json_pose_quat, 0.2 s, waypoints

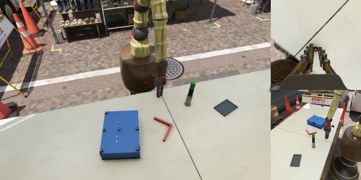R 398 53 45, 1 0 -100, 73 -68 1, 14. Base. Camera 1221 -276 961, -70 13 -70, 22 98 -4
{"arm": {"position": [0.398, 0.053, 0.045], "rotation": [0.002, 0.917, 0.398, 0.005], "gripper": 0.014}, "base": [0.000, 0.000, 0.000]}

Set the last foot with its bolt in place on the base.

{"arm": {"position": [0.425, 0.020, 0.067], "rotation": [0.001, 0.917, 0.398, 0.004], "gripper": 0.012}}
